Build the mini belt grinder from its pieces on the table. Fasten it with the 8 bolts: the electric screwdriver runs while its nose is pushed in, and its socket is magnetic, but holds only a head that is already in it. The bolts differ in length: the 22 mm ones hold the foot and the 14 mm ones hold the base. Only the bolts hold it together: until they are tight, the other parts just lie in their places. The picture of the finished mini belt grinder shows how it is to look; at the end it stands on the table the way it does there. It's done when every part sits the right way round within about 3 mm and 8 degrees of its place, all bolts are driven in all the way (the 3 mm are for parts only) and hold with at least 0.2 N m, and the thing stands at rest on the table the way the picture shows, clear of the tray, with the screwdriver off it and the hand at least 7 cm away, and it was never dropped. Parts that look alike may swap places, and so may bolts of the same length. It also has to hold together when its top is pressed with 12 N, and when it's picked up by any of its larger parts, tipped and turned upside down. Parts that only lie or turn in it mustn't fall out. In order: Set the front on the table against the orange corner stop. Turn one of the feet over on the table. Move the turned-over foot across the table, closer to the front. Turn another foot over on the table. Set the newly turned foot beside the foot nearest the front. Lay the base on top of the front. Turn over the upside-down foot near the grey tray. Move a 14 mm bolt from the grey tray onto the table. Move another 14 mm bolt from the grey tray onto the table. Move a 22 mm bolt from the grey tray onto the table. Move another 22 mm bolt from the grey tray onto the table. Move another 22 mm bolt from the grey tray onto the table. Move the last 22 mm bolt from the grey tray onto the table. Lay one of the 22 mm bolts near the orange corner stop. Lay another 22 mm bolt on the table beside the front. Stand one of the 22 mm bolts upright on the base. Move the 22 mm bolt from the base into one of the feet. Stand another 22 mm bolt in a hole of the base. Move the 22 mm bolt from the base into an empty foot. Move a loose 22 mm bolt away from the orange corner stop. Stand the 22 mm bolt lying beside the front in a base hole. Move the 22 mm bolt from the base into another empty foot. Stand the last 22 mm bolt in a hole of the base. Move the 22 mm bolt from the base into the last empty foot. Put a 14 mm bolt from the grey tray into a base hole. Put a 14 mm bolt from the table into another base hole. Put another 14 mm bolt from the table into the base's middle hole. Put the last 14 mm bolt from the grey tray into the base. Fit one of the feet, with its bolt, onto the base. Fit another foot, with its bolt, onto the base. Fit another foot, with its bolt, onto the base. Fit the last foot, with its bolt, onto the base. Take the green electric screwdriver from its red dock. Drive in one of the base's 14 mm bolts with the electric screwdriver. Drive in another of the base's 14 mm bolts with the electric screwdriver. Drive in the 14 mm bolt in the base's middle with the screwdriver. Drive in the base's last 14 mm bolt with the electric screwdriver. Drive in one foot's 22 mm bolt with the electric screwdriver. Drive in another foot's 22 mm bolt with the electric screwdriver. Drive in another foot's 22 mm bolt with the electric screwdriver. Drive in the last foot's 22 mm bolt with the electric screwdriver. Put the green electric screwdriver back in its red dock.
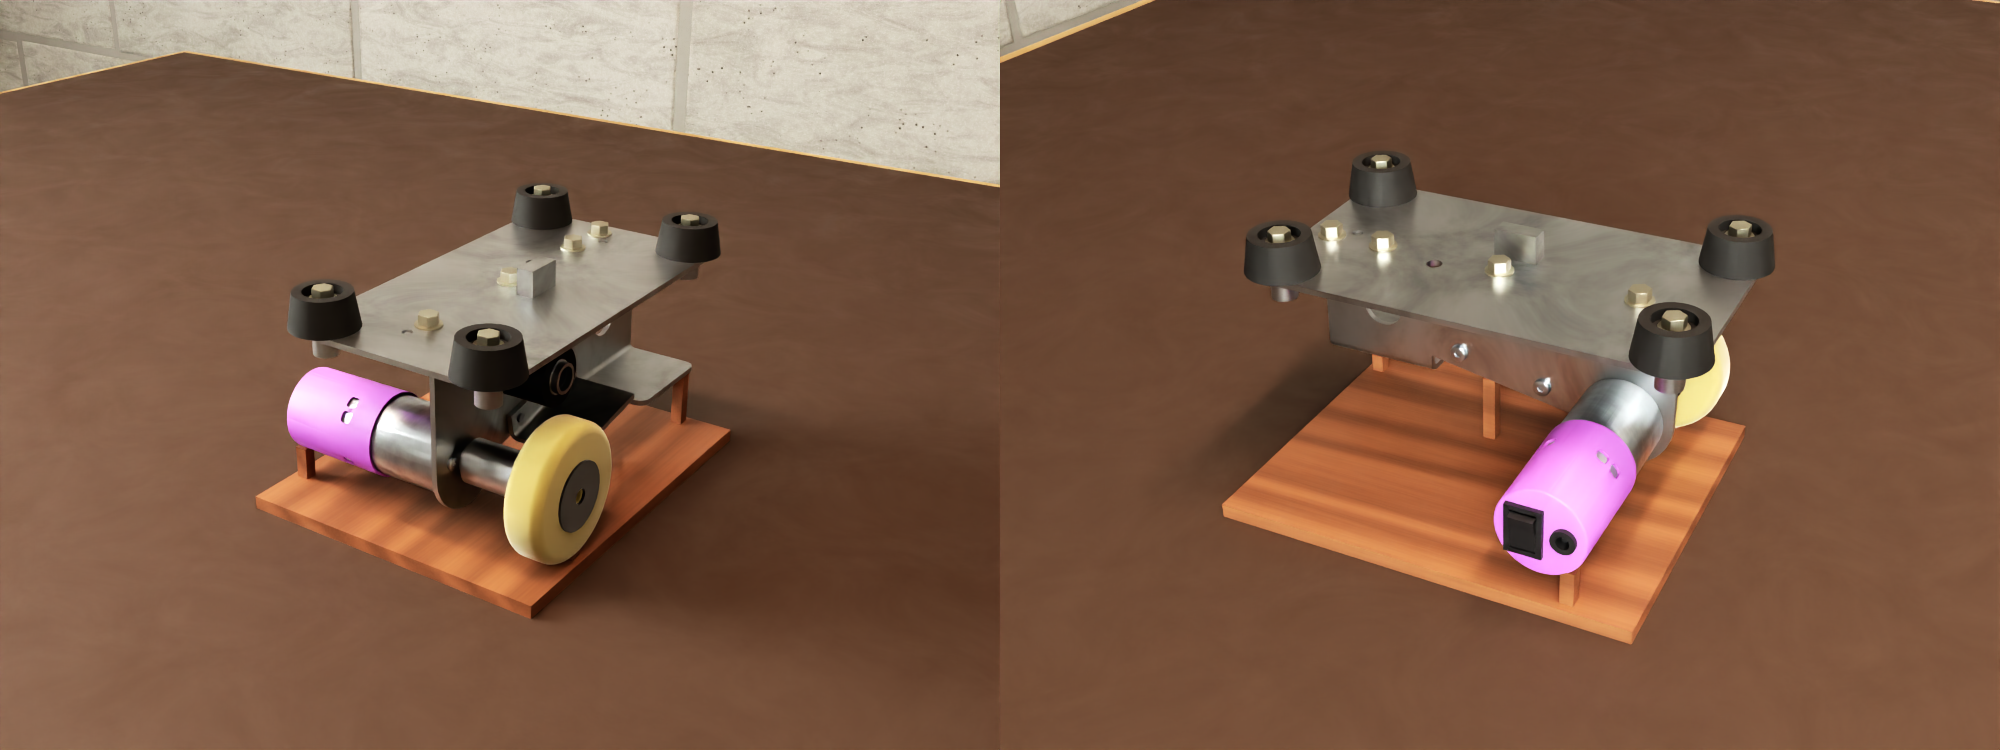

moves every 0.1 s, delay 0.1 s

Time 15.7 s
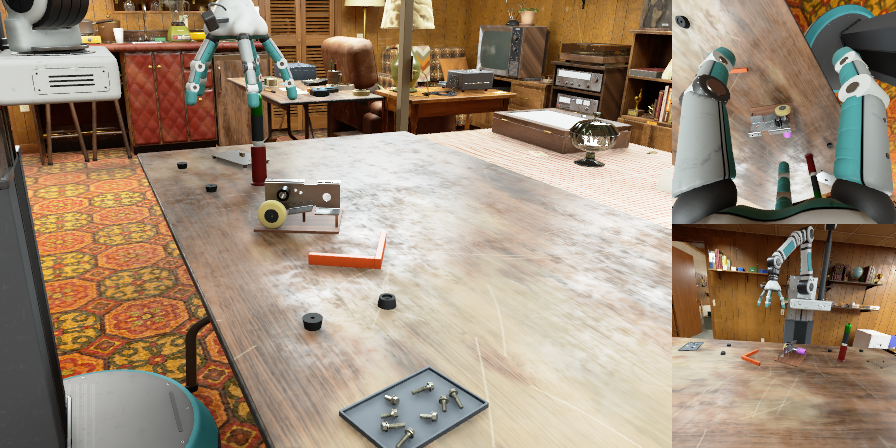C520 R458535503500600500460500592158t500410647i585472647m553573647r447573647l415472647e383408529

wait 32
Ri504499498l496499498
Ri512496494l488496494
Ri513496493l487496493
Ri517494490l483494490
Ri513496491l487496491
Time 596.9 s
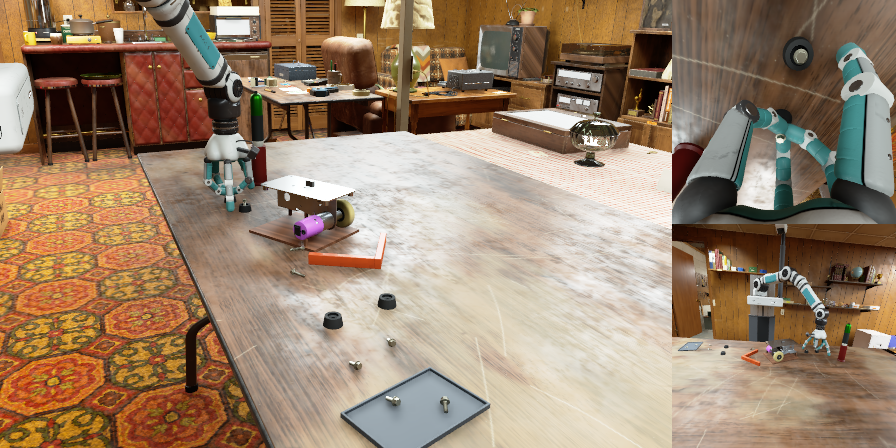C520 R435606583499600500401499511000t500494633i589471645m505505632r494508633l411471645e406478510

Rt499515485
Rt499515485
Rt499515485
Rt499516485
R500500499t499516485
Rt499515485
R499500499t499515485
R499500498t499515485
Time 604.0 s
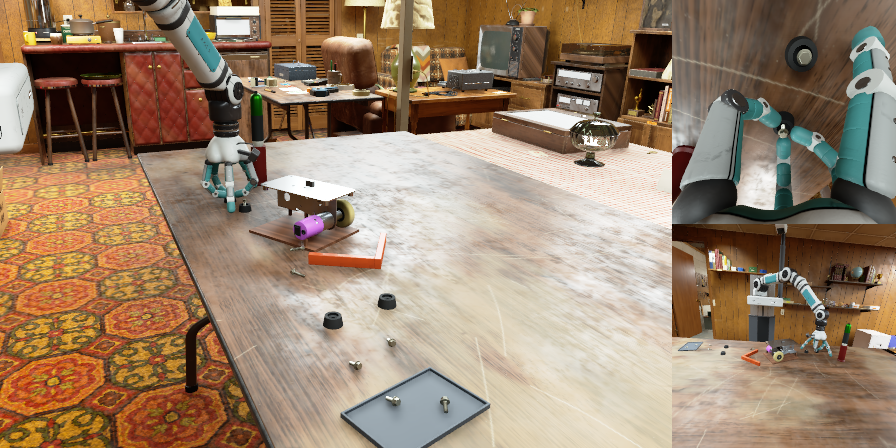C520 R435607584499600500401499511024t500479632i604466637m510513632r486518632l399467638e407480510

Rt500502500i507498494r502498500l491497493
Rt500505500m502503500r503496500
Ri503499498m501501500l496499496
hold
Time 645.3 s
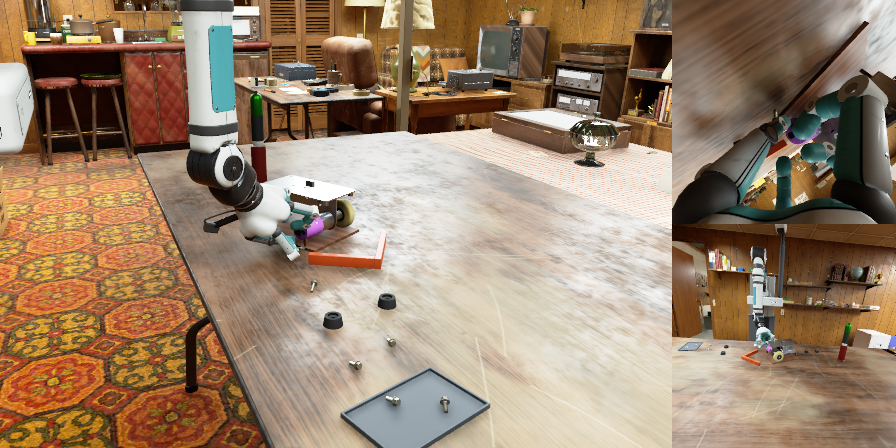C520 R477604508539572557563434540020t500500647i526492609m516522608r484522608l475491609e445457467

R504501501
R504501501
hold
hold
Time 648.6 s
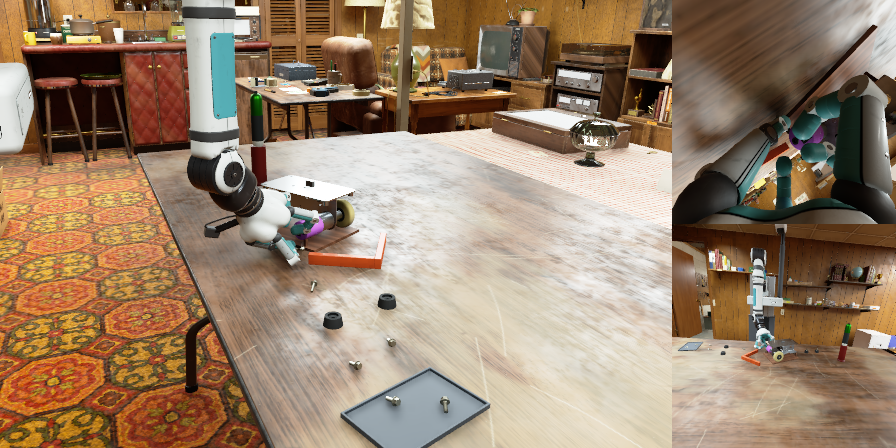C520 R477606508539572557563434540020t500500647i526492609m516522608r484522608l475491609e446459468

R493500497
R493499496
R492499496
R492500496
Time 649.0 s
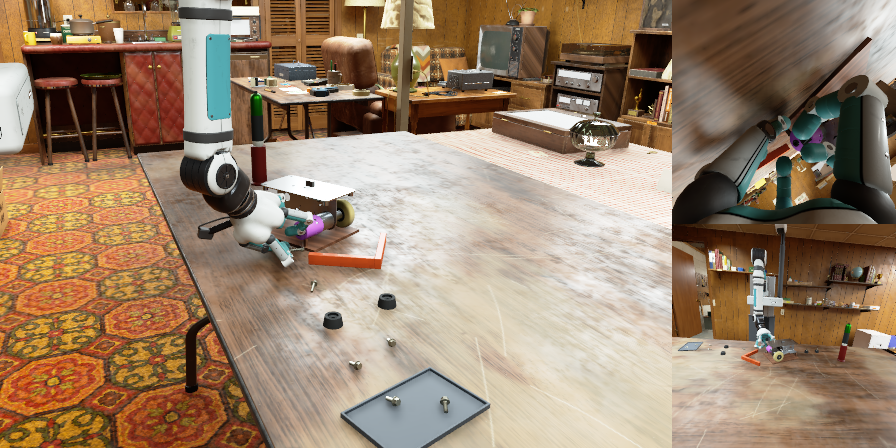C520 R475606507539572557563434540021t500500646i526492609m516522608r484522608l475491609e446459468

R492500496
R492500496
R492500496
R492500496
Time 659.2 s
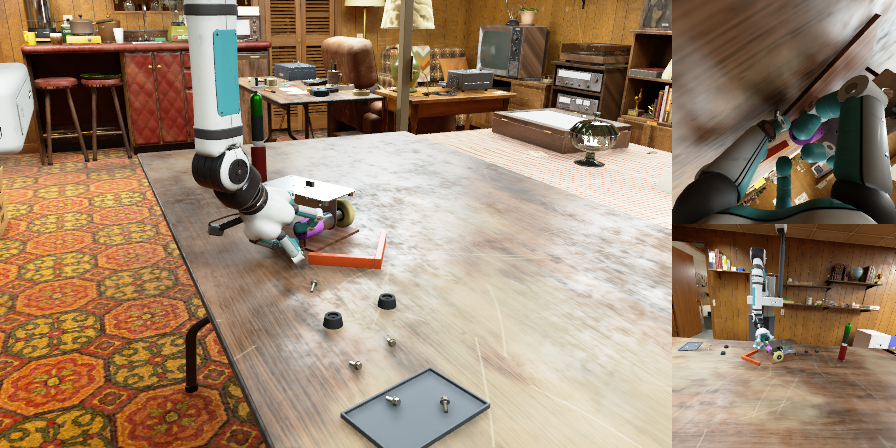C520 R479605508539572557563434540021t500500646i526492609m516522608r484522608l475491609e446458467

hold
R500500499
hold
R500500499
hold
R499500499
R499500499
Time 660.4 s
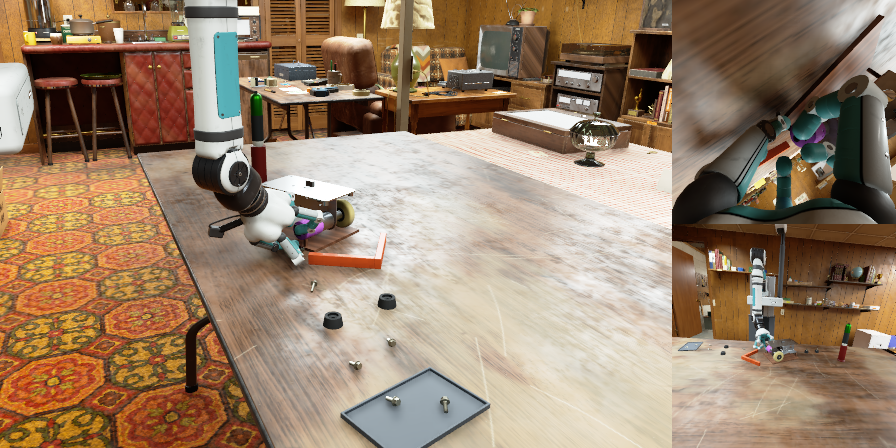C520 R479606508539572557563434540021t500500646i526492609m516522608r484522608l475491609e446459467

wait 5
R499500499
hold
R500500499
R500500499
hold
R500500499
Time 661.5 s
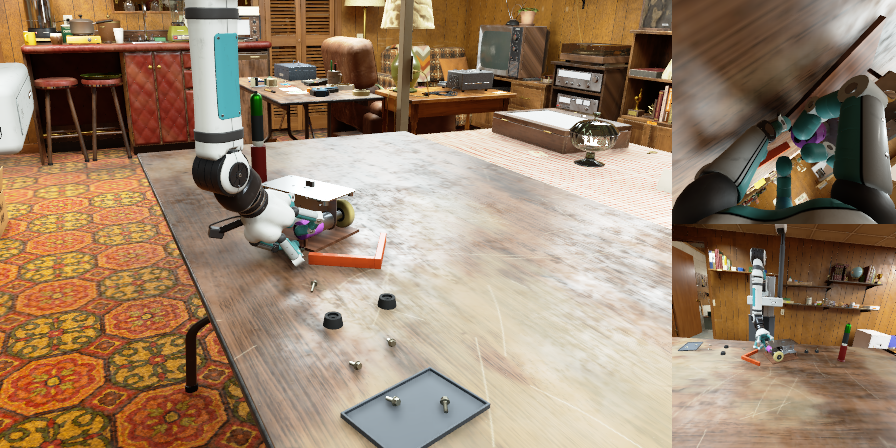C520 R479606508539572557563433540021t500501645i526492609m516522608r484522608l475491609e446460467

Rt500499501
hold
Rt500498502
Rt500497502
hold
R499500499
Rt500496502
hold
Rt500495503
hold
Rt500494503
Rt500495503
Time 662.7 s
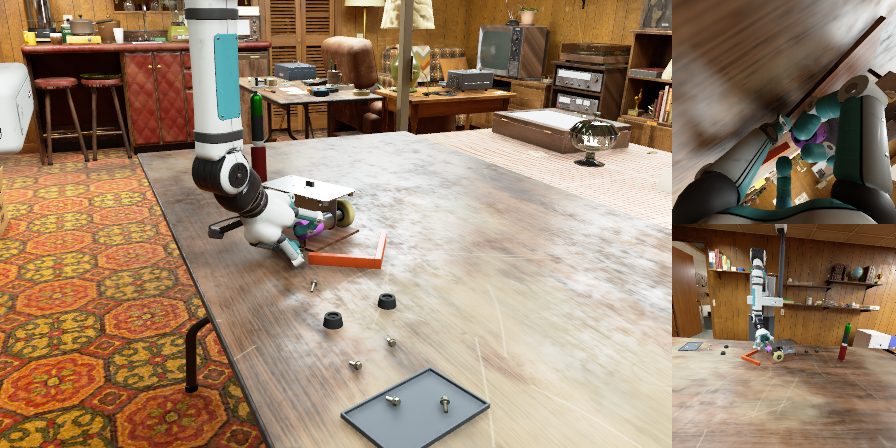C520 R479606508539572558563433540022t500502646i526492609m516522608r484522608l475491609e446460467

hold
R500499499t500494503
Rt500492503
Rt500493503
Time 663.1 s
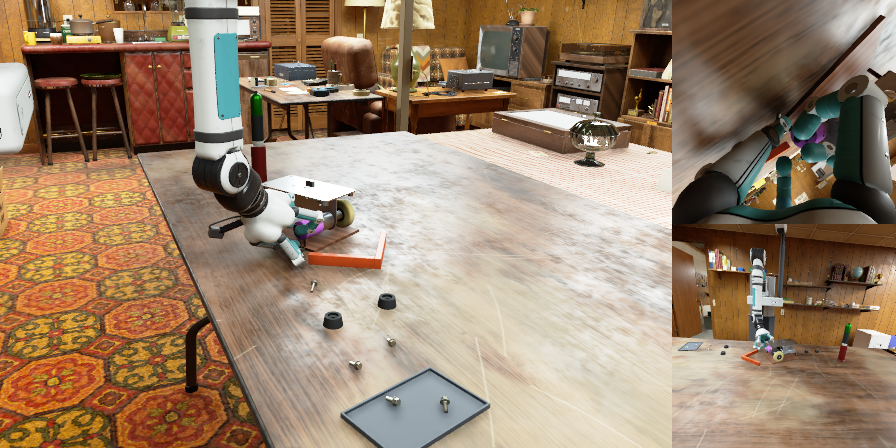C520 R479606508539572558563433540021t500501647i526492609m516522608r484522608l475491609e446460467

hold
Rt500494502
hold
hold
Rt500496502
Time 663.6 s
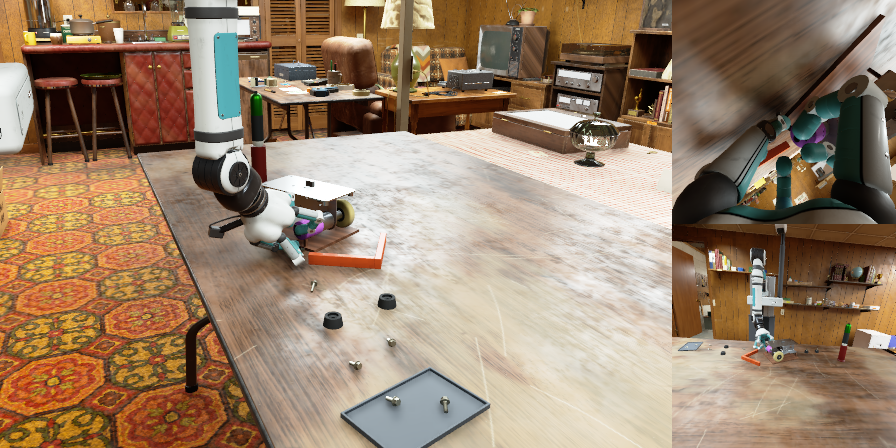C520 R479606508539572558563433540021t500500646i526492609m516522608r484522608l475491609e446460467

Rt500494504
hold
Rt500496503
Rt500495503
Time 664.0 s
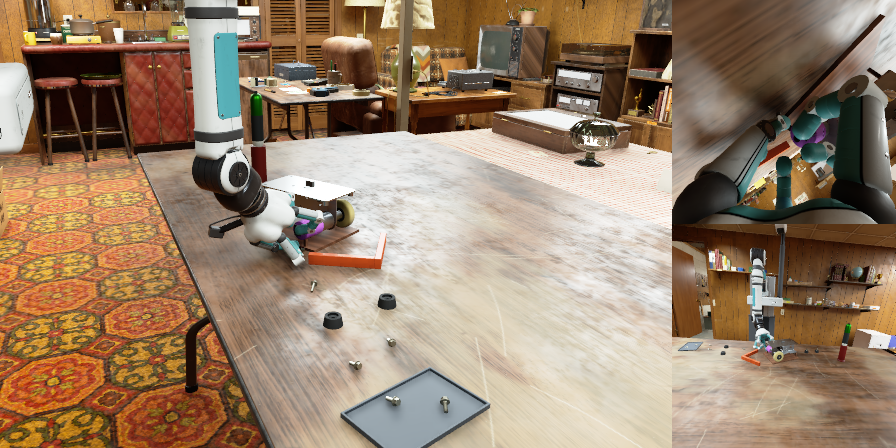C520 R479606508539572558563433540021t500500646i526492609m516522608r484522608l475491609e446459467

hold
R499500499
hold
R498500498
R497500498
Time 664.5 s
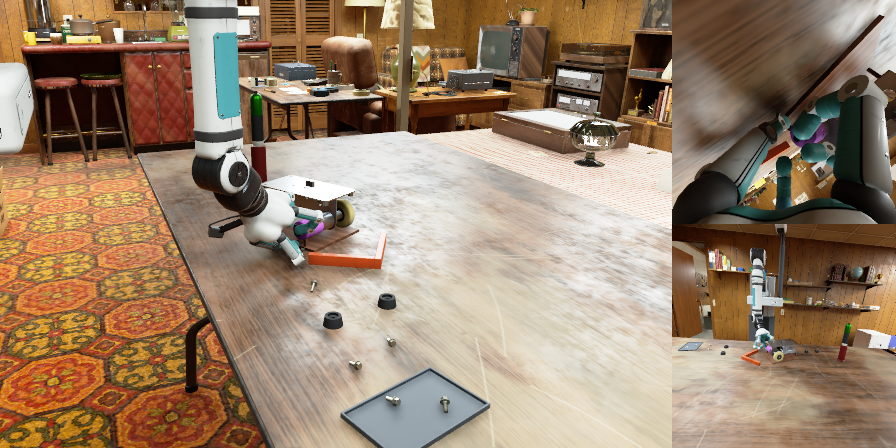C520 R479606508539572558563433540020t500500647i526492609m516522608r484522608l475491609e446459467

R496500498
R496500498t500495502
R495499497
R494500497
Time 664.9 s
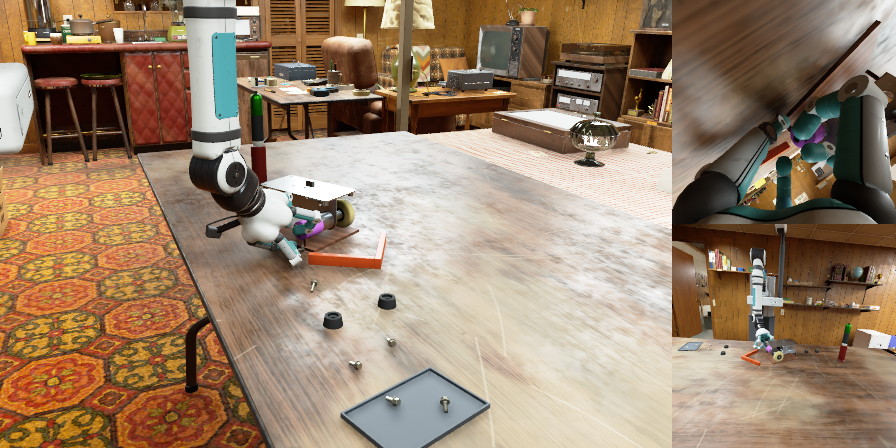C520 R478606507539572558563433540021t500499647i526492609m516522608r484522608l475491609e446459467

R494500497
R494500497
R493499497t500497501
R492499497t500500501
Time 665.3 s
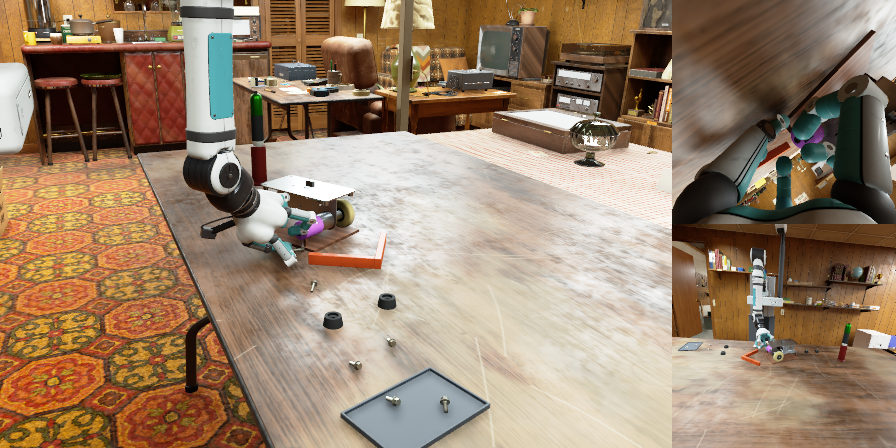C520 R476606506539572557563433540022t500497648i526492609m516522608r484522608l475491609e446459467

R492499497t500504499
R492500497t500504498
R492500496
R492500496
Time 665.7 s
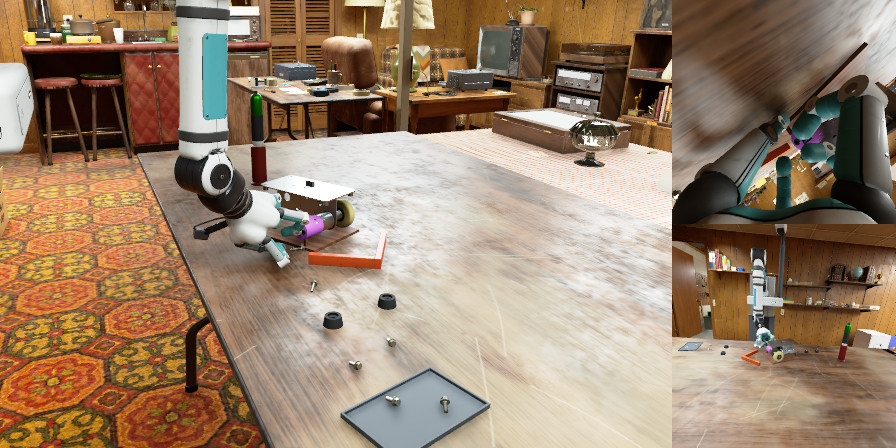C520 R473606505539572557563433540021t500499648i526492609m516522608r484522608l475491609e446459468

R492500497
R491500497
R491500497
R492500496
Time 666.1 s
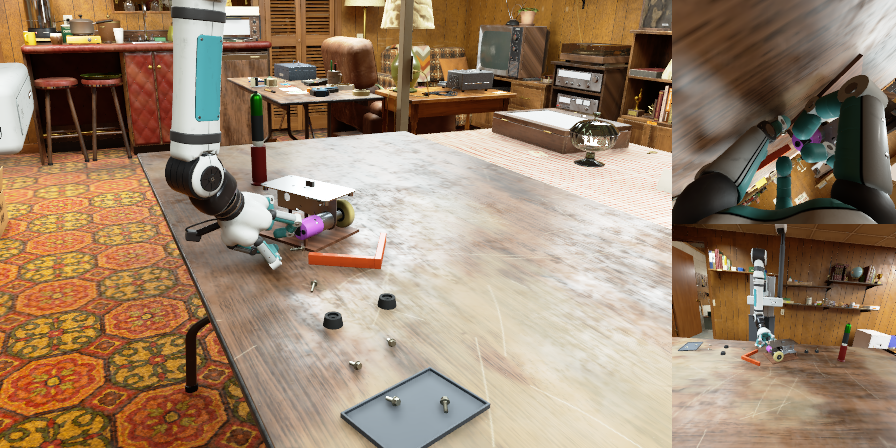C520 R469606504539572557563433540021t500500647i526492609m516522608r484522608l475491609e445460469

R493500496
R494500497
R494500498
R496500498
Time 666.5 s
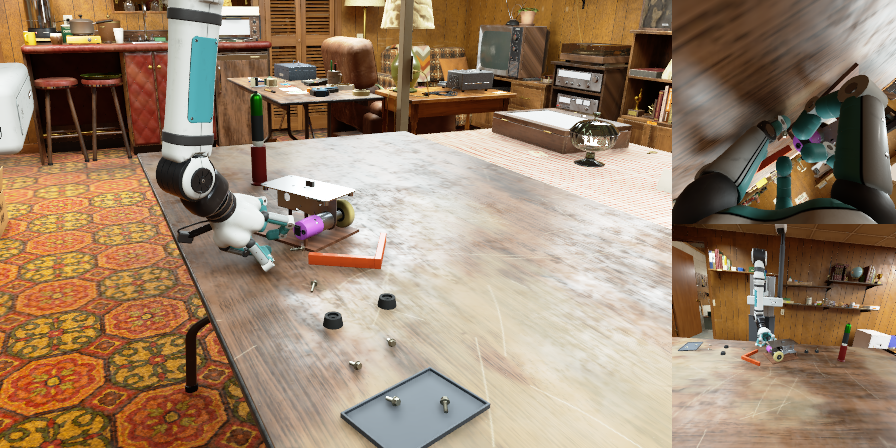C520 R466607503539572557563433540021t500500647i526492609m516522608r484522608l475491609e445460469

R497500498
hold
hold
hold
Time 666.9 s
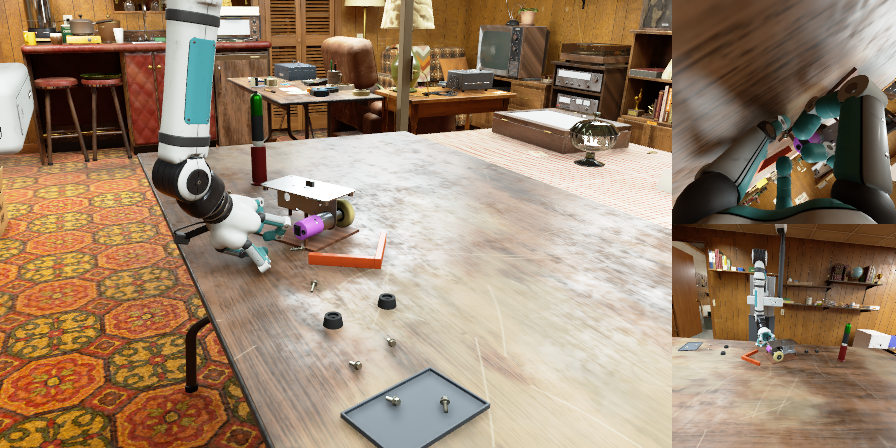C520 R465607503539572557563434540021t500500647i526492609m516522608r484522608l475491609e445460470

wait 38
R499494498
R499487497
R498482495503503503500
R498481493505507507500
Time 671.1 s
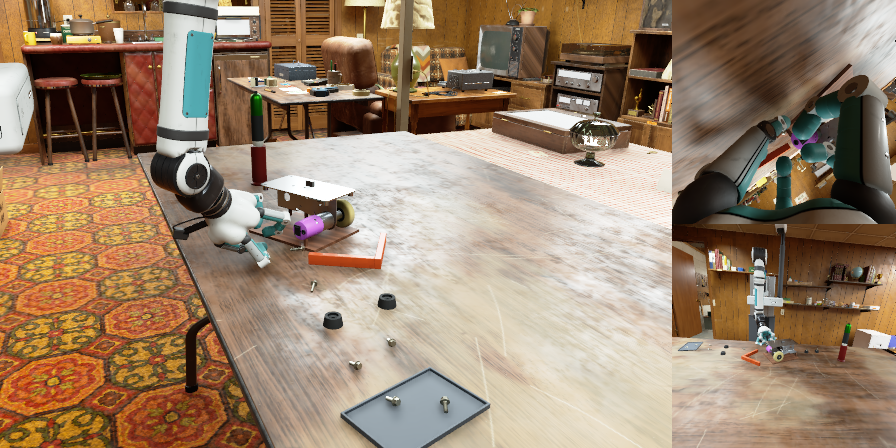C520 R465605502539572557563434540021t500500647i526492609m516522608r484522608l475491609e445458469

R500486494510515515500
R504492496516523523500
R507496498518527527500
R508498499518527529500
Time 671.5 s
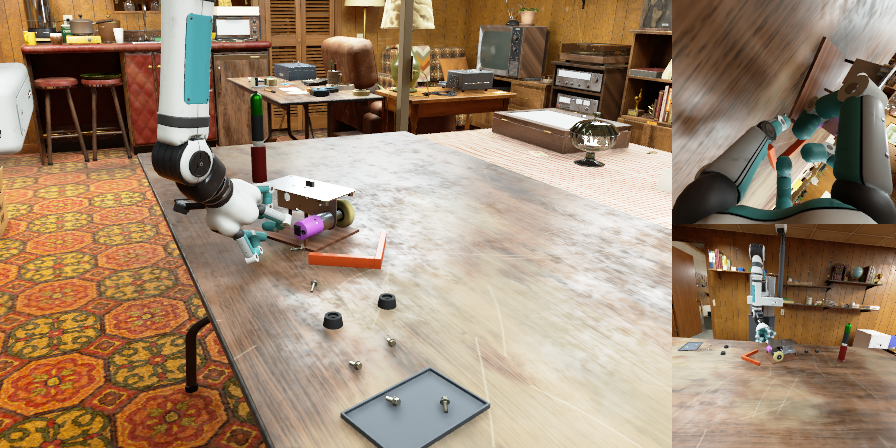C520 R466599501536571560586449509021t500500647i526492609m516522608r484522608l475491609e444452464

R507498499518528530500
R507497499517528531500
R507497499516528531500
R508497499515528531500
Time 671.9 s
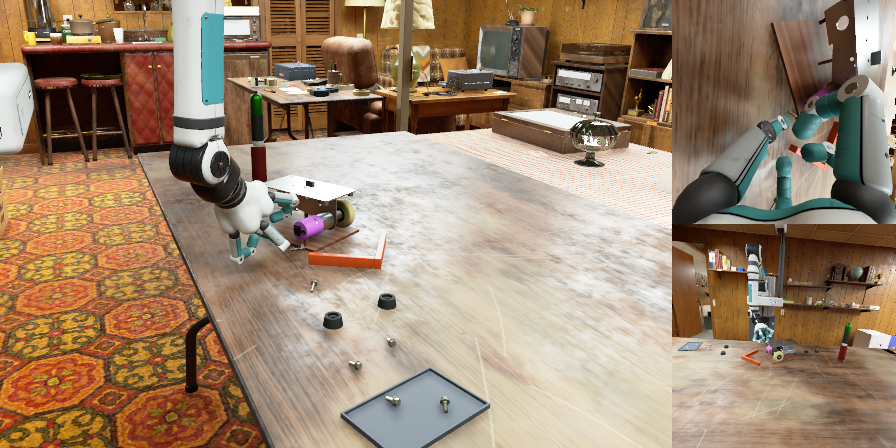C520 R469598501529570565593494464021t500500647i526492609m516522608r484522608l475491609e446452459

R507497498514527532500
R508497498513526532500
R508497498512526532500
R507497499511527532500
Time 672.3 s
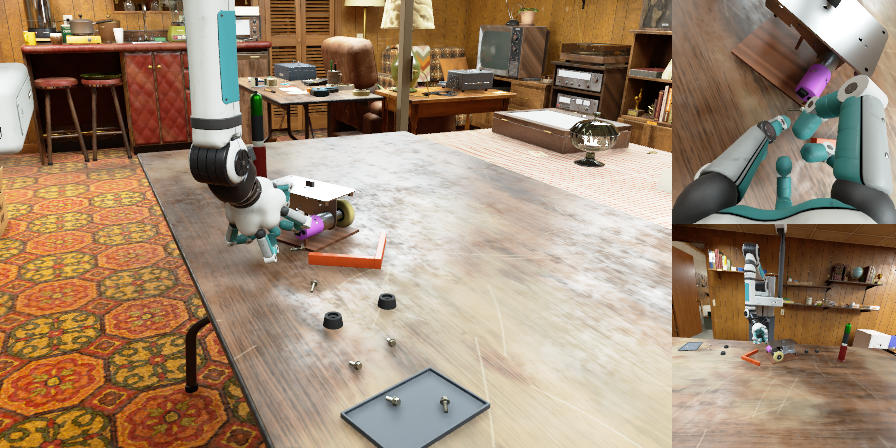C520 R472597501522570568563543435021t500500647i526492609m516522608r484522608l475491609e448452455

R507497499509527532500
R508497499508526532500
R508498499507526532500
R508498499506526532500
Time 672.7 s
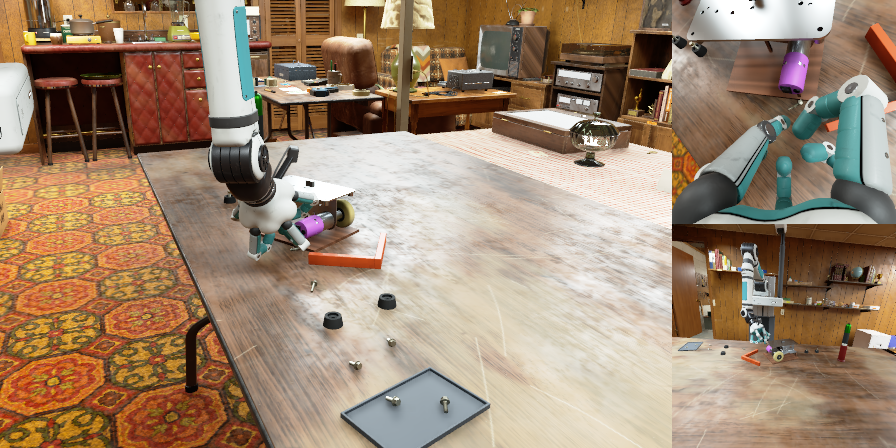C520 R475596501516570569508569428021t500500647i526492609m516522608r484522608l475491609e449452452

R508498499505526532500
R508497499504526531500
R508497499502526531500
R508496499501526530500
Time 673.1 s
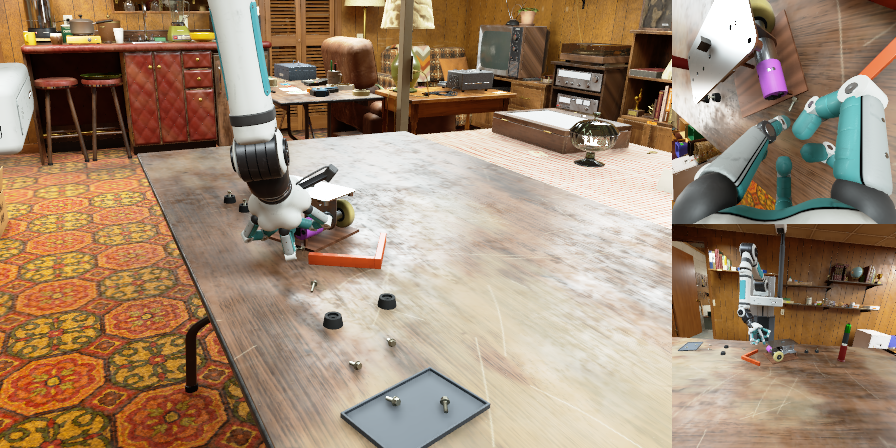C520 R479596501509572569449563441021t500500647i526492609m516522608r484522608l475491609e449452450

R508496500500526529500
R507497500499526529500
R507497500499526529500
R507497499498527528500
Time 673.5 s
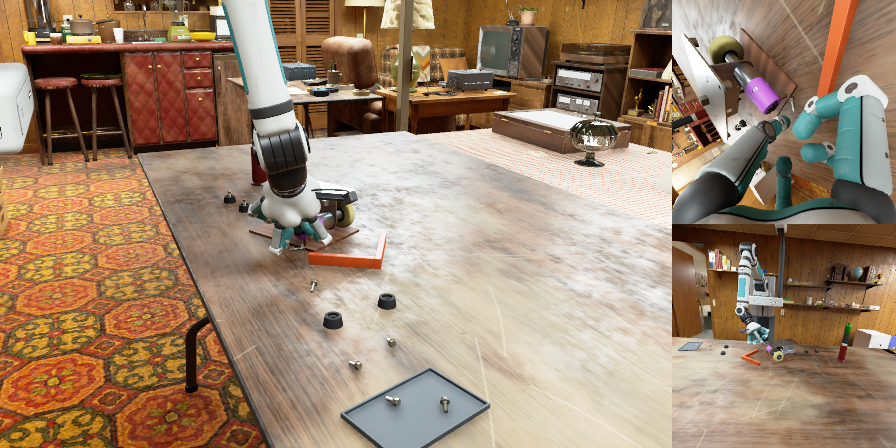C520 R482595501502575566410531468021t500500647i526492609m516522608r484522608l475491609e449451450

R508497499496528527500
R507497499495528526500
R507498500495528525500
R507498500495528524500
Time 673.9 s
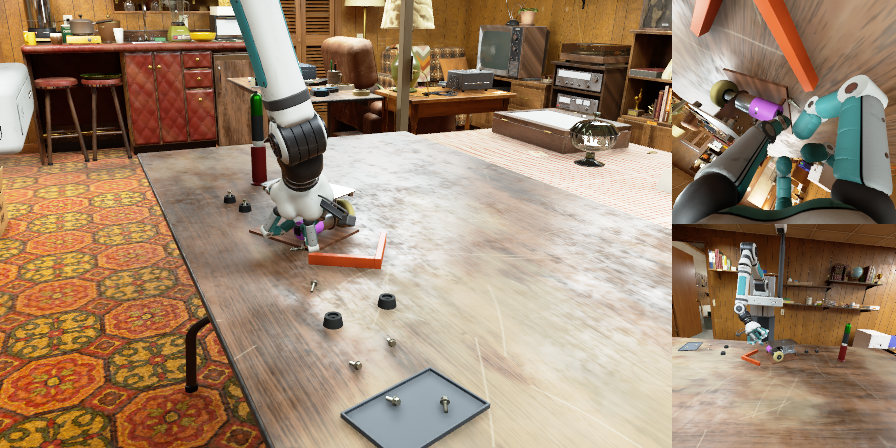C520 R485594501498579561401491507021t500500647i526492609m516522608r484522608l475491609e449451450

R506499501495527523500
R505500502495524520500
R503505504496516513500
R501510506498507505500
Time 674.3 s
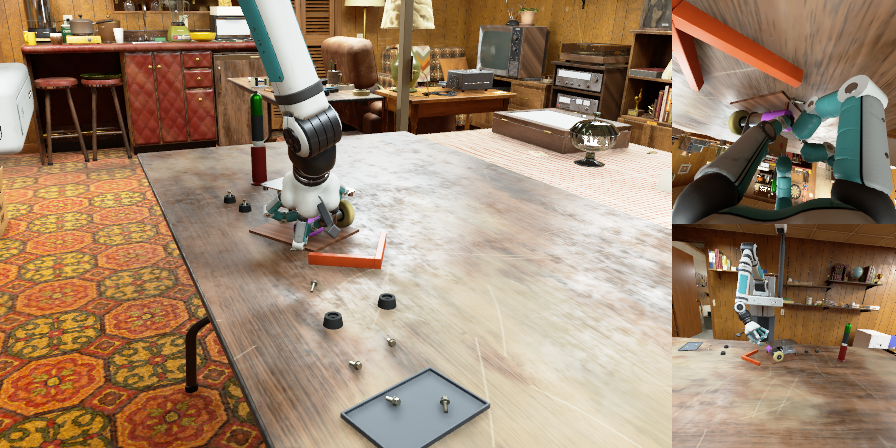C520 R487595501494582557415466540021t500500647i526492609m516522608r484522608l475491609e448451452

R499510507
R499507506
R499504503500500500500
hold
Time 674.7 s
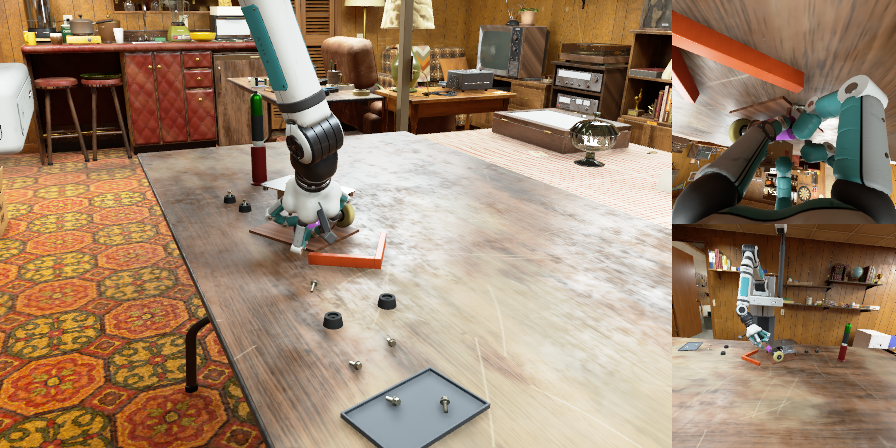C520 R488599505494583556419463546021t500500647i526492609m516522608r484522608l475491609e449455455

hold
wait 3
R500500501
R500502502
R499503502
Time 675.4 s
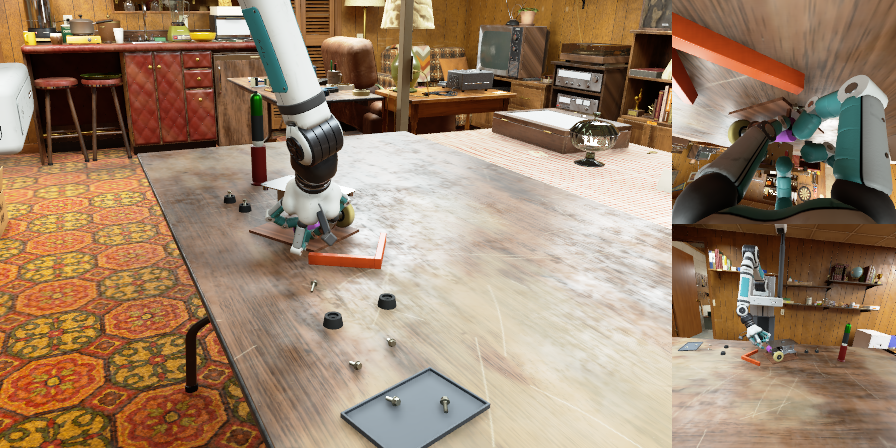C520 R488599505494583556419463546021t500500647i526492609m516522608r484522608l475491609e450455455

R499503502
R499503502
R499503502
R499503502
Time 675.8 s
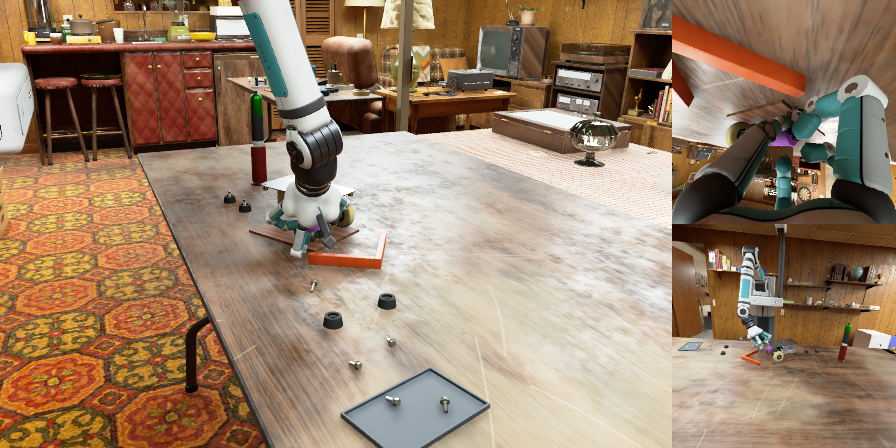C520 R488601506494583556419463546021t500500647i526492609m516522608r484522608l475491609e450457456

R499504502
R499504502
R499503502
R499503502
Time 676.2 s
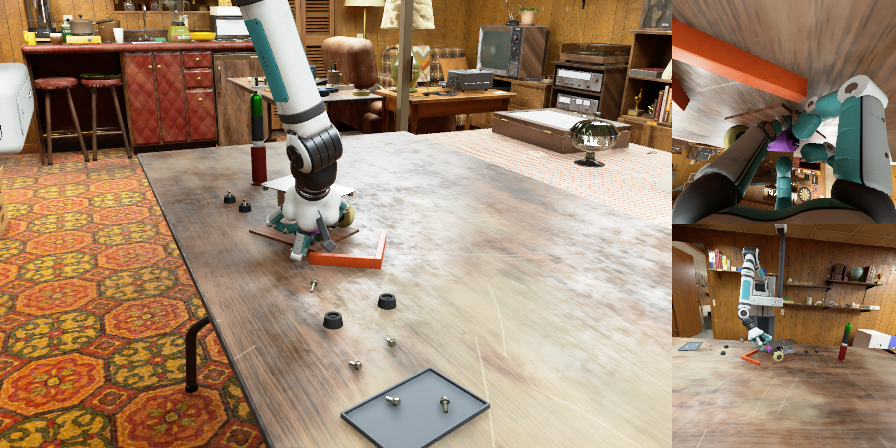C520 R487603507494583556419463546021t500500647i526492609m516522608r484522608l475491609e451459457

R499503502
R500503502
R500503502
hold
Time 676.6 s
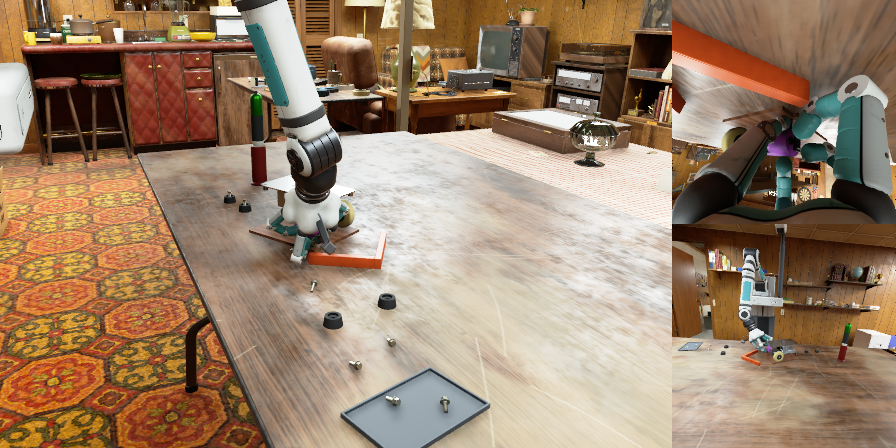C520 R487605509494583556419463546021t500500647i526492609m516522608r484522608l475491609e451460458

hold
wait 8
R499499499
R497499498
R495500498
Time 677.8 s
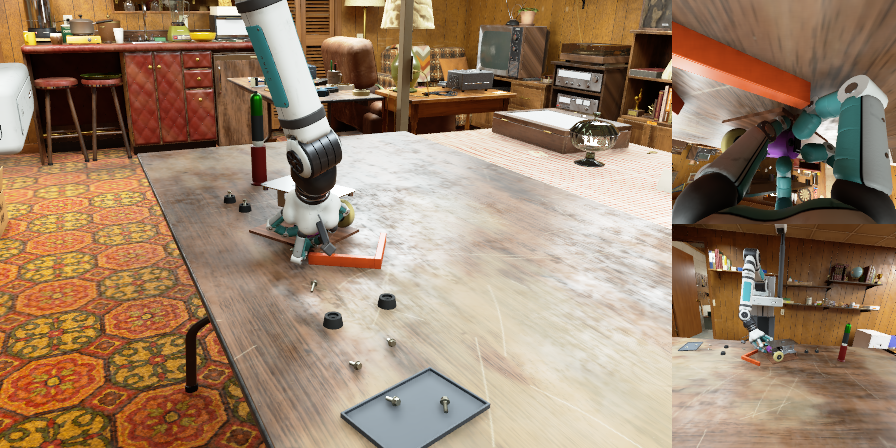C520 R487605509494583556419463546020t500500646i526492609m516522608r484522608l475491609e451461458

R494499497
R494496496
R495496496
R495498497
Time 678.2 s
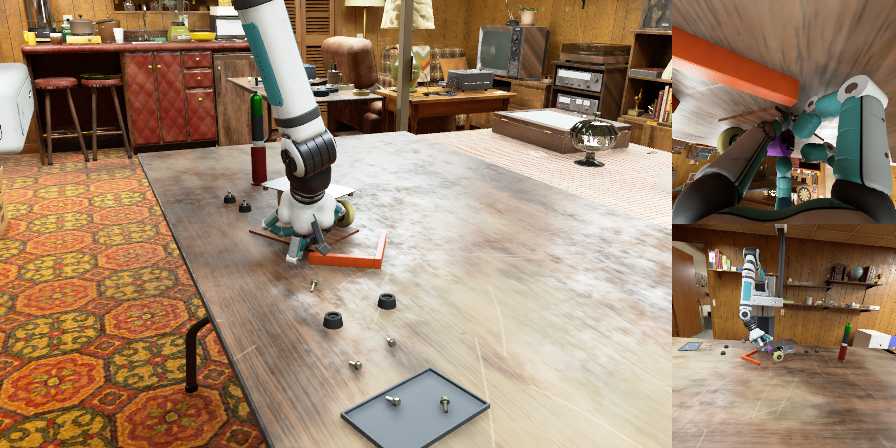C520 R485605508494583556419463546021t500500646i526492609m516522608r484522608l475491609e451460458

R495504498
R494504498
R494501498
R494499497
